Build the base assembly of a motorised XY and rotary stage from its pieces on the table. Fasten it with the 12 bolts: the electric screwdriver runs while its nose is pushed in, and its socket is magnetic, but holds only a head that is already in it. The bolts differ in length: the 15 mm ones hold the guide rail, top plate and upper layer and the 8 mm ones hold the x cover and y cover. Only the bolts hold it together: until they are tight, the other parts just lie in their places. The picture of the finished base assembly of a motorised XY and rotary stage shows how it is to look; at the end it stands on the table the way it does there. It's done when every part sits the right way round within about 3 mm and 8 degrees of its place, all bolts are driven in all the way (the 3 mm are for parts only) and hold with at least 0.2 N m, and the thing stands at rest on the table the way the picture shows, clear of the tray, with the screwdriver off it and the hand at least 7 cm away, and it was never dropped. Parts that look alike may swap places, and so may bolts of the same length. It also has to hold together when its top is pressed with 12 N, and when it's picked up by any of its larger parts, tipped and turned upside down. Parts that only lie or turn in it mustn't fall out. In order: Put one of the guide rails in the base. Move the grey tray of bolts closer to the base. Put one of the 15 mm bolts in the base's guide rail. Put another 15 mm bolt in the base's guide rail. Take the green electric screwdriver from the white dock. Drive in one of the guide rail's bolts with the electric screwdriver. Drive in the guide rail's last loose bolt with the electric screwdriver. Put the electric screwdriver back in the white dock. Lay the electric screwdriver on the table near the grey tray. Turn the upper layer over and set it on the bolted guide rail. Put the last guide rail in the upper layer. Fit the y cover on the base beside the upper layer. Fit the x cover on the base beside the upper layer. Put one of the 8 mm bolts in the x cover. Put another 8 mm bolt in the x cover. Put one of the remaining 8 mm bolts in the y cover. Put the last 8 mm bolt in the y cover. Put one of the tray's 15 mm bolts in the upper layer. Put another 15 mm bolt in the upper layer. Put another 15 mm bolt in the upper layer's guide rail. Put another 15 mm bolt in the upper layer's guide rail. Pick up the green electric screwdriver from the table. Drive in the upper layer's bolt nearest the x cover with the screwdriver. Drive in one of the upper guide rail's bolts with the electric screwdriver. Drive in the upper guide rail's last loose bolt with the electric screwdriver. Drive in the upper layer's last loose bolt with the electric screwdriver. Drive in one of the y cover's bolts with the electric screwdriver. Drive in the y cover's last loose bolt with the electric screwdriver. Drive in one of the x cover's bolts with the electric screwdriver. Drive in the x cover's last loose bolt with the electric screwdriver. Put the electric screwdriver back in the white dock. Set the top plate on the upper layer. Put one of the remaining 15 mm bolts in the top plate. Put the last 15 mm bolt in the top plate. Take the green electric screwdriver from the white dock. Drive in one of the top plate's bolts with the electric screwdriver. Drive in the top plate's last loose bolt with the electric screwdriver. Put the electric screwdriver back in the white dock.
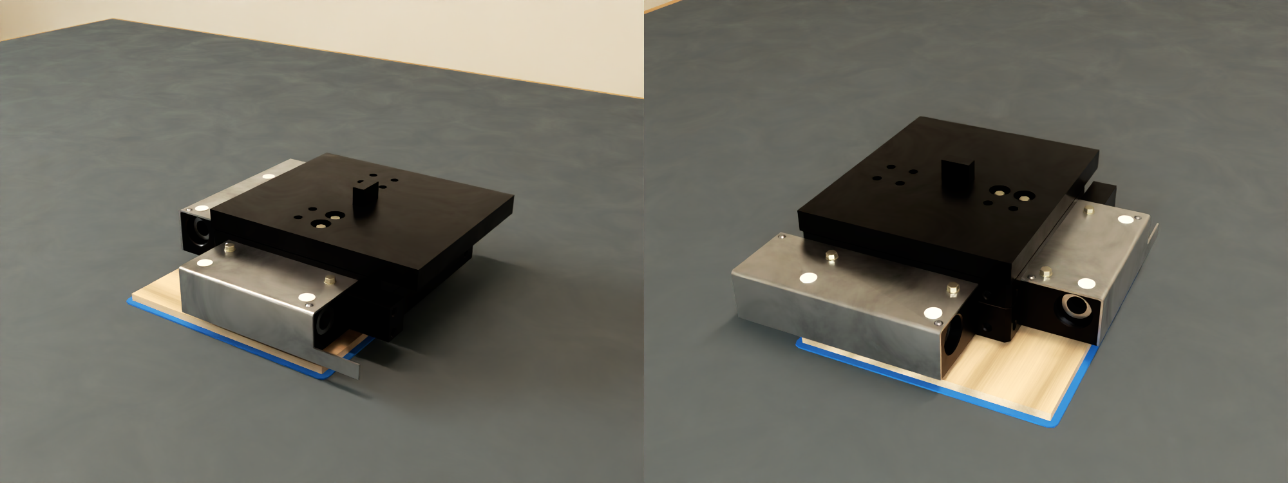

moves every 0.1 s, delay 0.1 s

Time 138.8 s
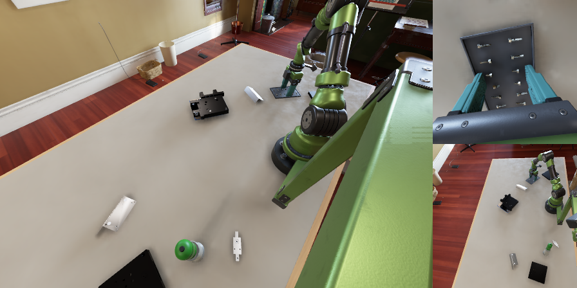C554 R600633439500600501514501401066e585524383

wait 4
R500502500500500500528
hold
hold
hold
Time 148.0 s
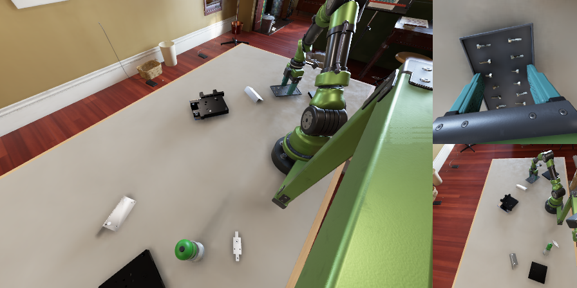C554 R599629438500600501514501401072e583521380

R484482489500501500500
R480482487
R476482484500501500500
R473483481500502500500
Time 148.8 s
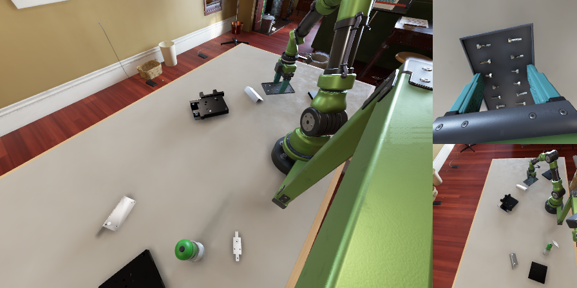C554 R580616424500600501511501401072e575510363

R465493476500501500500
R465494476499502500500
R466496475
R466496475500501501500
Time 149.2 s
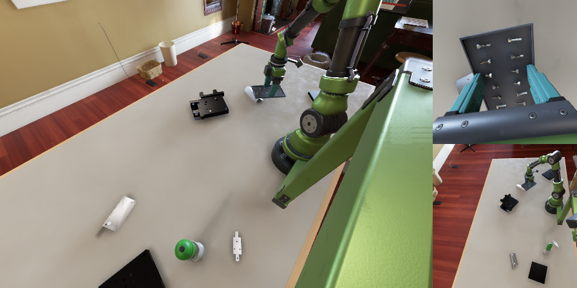C554 R564614413500600501508501400072e572506354

R467496475500501501500
R467496475500501500500
R467496474500502500500
R467496473
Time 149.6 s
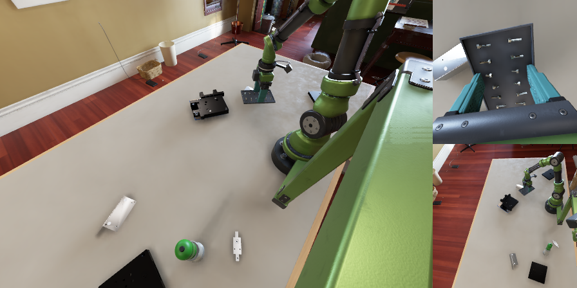C554 R549614402500600501506501400072e570504347

R467497473499501500500
R467497473499501500500
R467497473500501501500
R468498473500501501500
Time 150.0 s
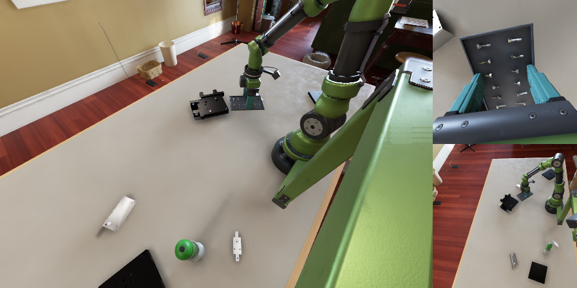C554 R535613390500600501503501400072e568504343

R468498472500502500500
R468498472
R468498473499501501500
R468498473499501501500
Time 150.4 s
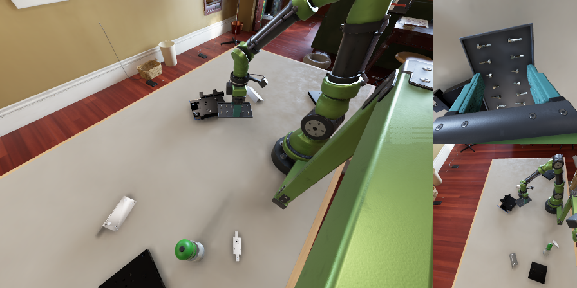C554 R520614377500600501501501400072e565504341

R468499472500501500500
R469500471500502500500
R469500471
R469501472500501501500
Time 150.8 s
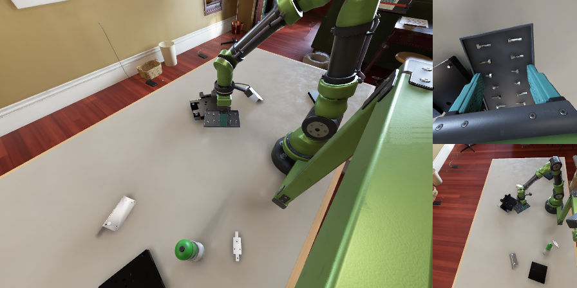C554 R506614365500600501498501400072e559505341

R470503472500501501500
R470504472499501500500
R471506472499501500500
R472509474500502501500
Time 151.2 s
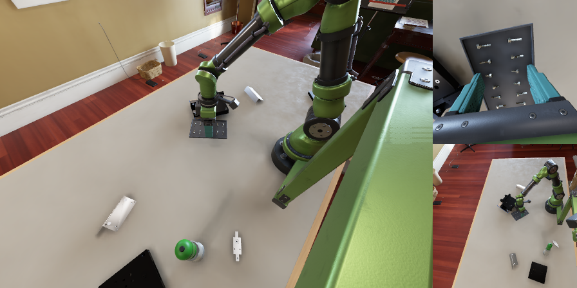C554 R493617352499600500496500400072e550508341

R475511477
R478512481
R482513484500501500500
R486512486
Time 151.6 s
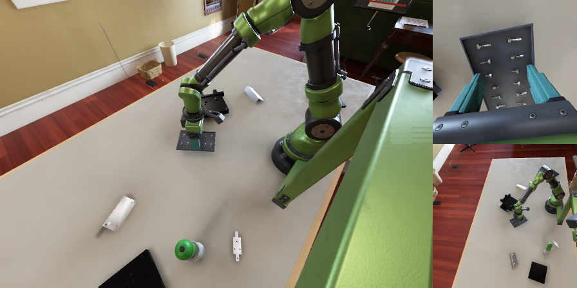C554 R481623342499600500495500400072e540513341

R489512490
R492511494
R496509497
R498506497
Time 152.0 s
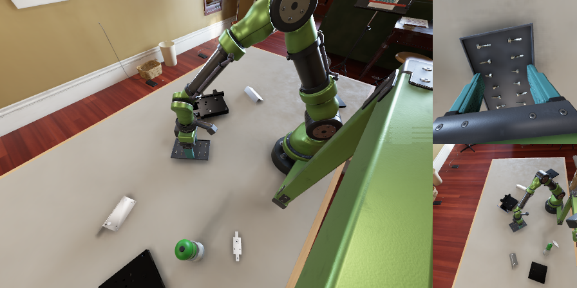C554 R476629337499600500493500400072e532518340

R499504499
R500502500
R500501500
R500500500
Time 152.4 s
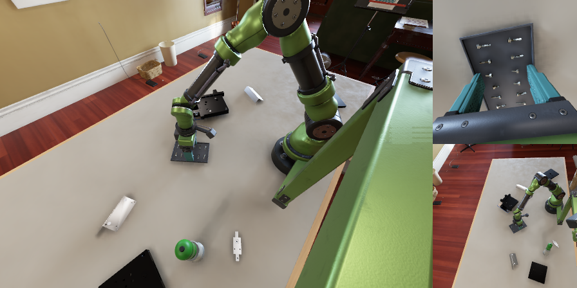C554 R476633336499600500494500400072e530519340

R500500500
R500501500
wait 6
R500501500500500501495
hold
R500501500500500501494
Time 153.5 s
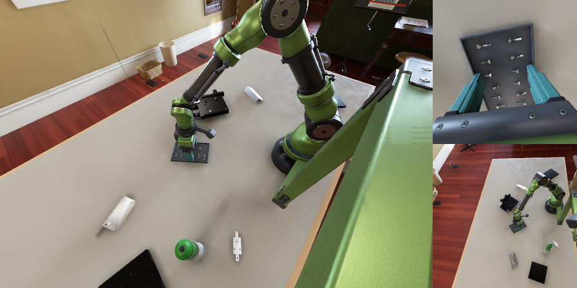C554 R476633336500600500494500400072e530520340

hold
hold
hold
hold
hold
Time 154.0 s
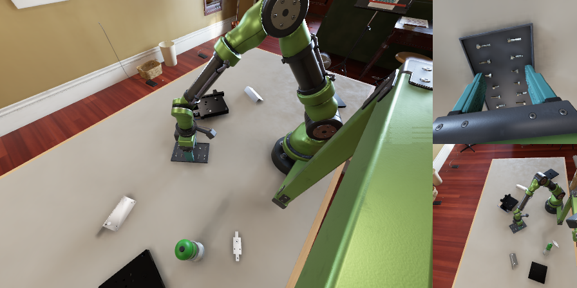C554 R476633336499600500494500400066e530519340

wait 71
R500500501
R500498501
R500495500
R500491499499501500500
R500487499498502500500
R501485499496505501500
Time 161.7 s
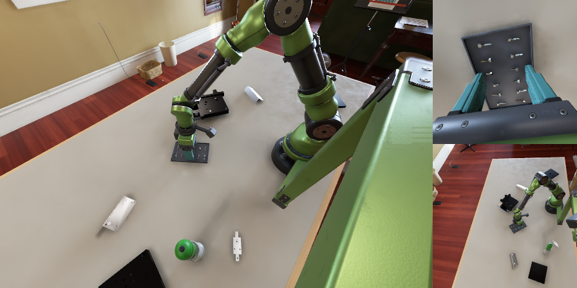C554 R476631336499600500493500400066e531518340

R501485499495508501500
R501488499493511500500
R501491498490513500500
R502493497489513500500
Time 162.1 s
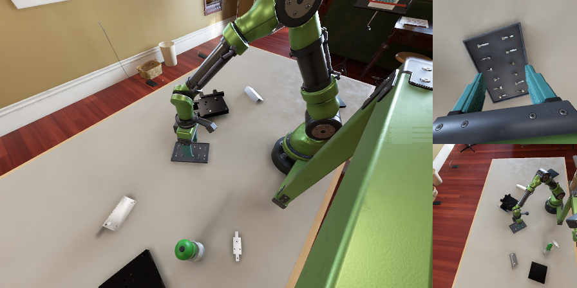C554 R476624336497600492481492402066e536516342

R502494497489514499460
R502495497489514498460
R502496498489514498460
R502497498489514498500
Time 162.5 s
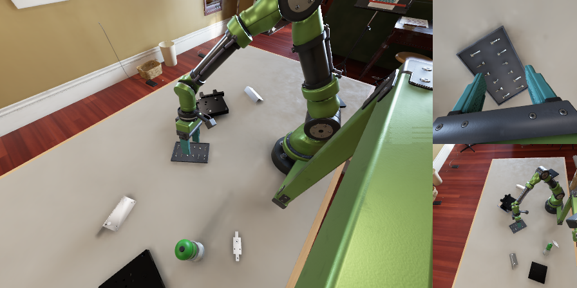C554 R477622335495597476461476411065e538515346

R502497498489514497473
R502498498489513496500
R502498498489513496500
R502498498489513495500
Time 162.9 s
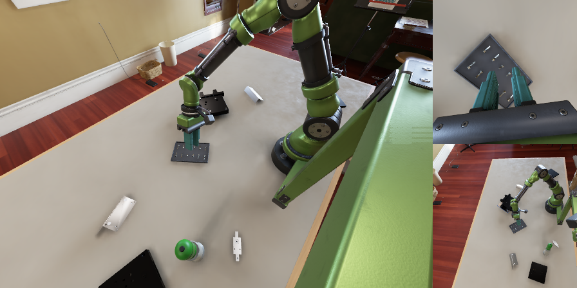C554 R478620334493592462443465426026e540516351

R502498497489513495500
R502498498489512495500
R502498498488512494500
R502499498488512493500
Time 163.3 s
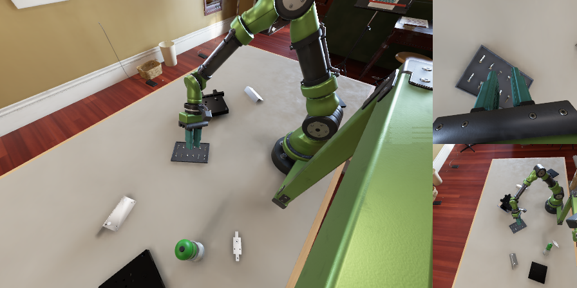C554 R479620333491585448427459446024e540517355

R502499499489512493500
R502499498489511493500
R502499498488510492500
R502499498488510492500
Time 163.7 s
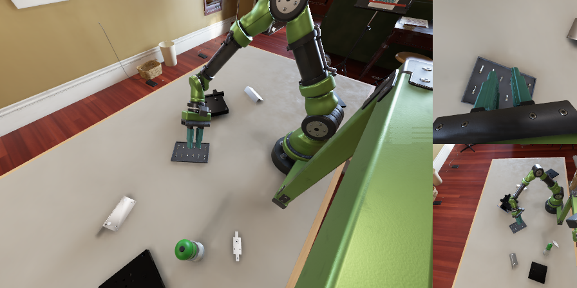C554 R480619332489574434413460470024e539521361

R502500499488510491500
R502500499488510491500
R502500499488510491500
R503501498488508490500
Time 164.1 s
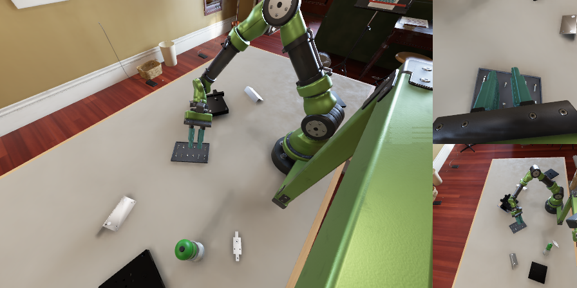C554 R481619331487564424406468489024e538523364

R502501498488508490500
R502502499488508490500
R502504499488507489500
R502507499488506490500
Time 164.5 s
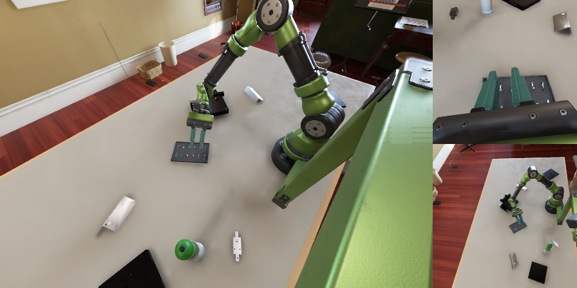C554 R482619331486551415402482506024e536528369

R502509499490505491500
R501511499493504493500
R501511499495503496500
R501508500
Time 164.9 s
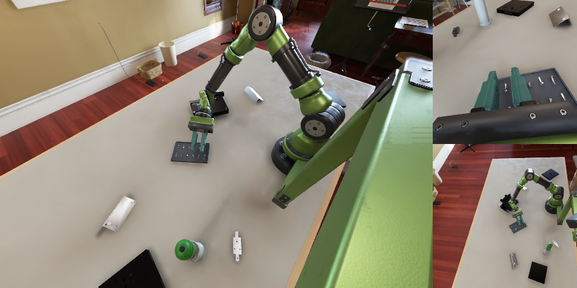C554 R482623330485540410401497515024e533535374

R500505500
R499503500
hold
R500500500500500499500
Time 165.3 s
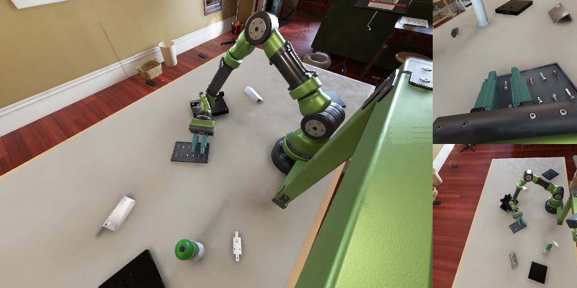C554 R482626330484538409401499516024e532538376

hold
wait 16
R500500500500500500487
R501501500
R501502501
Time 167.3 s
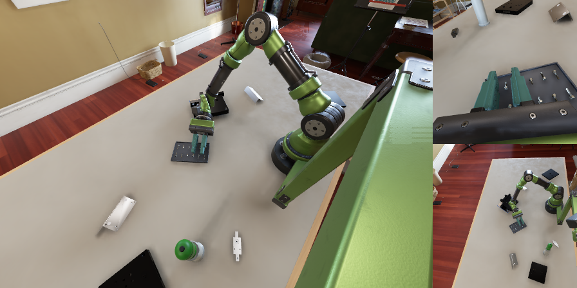C554 R482626330485538409401500516024e532538375

R501502501500499500500
R501502501
R501503500
R501504500500499500500
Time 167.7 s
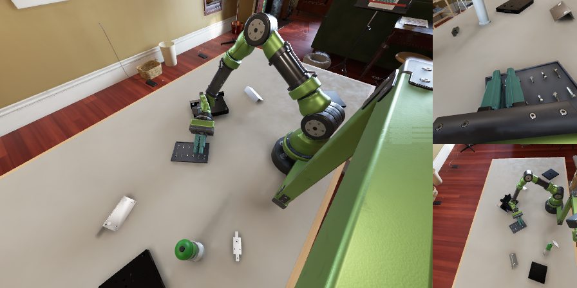C554 R483627330486538409401500515011e532539376

R501503501
R500503501
R500504500
R500504500
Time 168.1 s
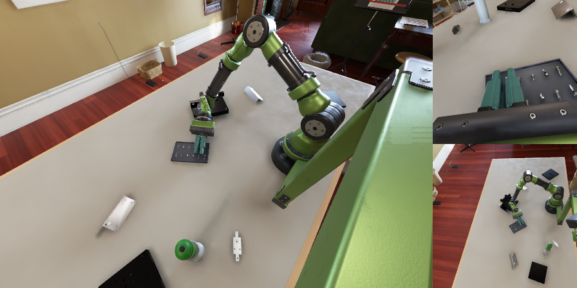C554 R483628331486538409401500515011e531540376

R500503500
R500503500
hold
hold
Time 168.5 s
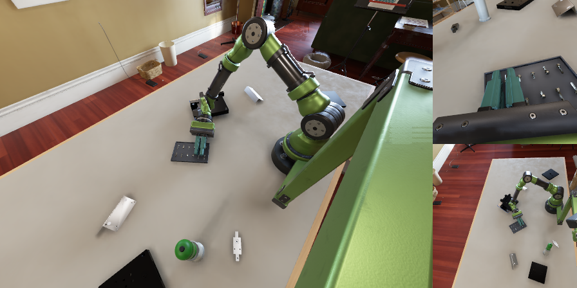C554 R483630331486538409401500515011e531541377

hold
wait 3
Re497500497
hold
hold
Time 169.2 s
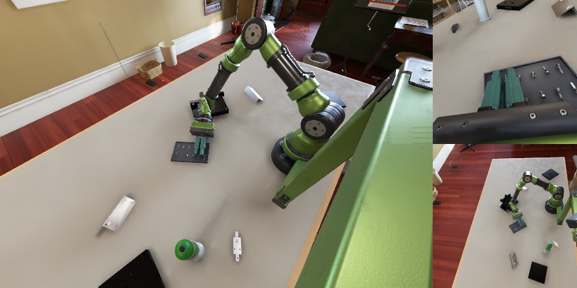C554 R483630331486538408401500515011e530541376

hold
R500502500
hold
R501503500
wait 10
R501504501502500500500
hold
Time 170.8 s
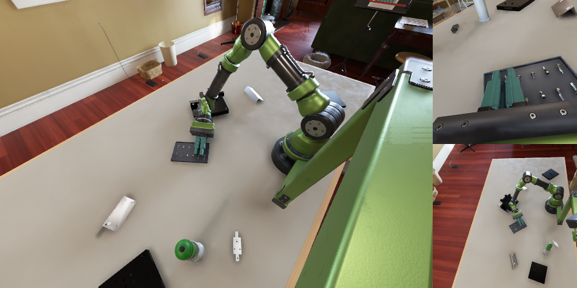C554 R483630330486537408401500515011e530541376

hold
R501504501
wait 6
R501504501502499500489
hold
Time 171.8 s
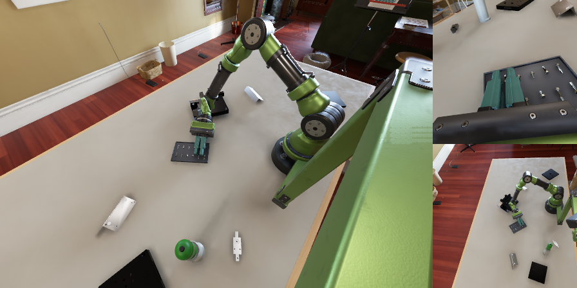C554 R483630331486538408401499515011e530541376

hold
hold
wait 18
R501502500
R501499501
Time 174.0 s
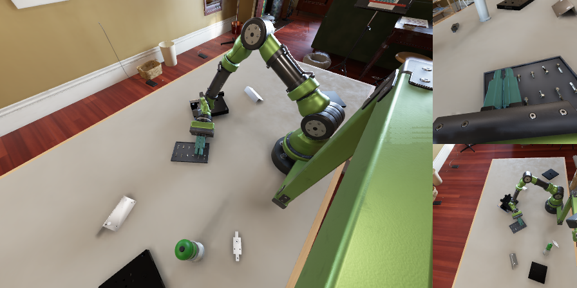C554 R483630331487538408401499514005e530541376

R501492505503500499500
R501484510506500499500
R501480517509500499500
R501480523512500498500
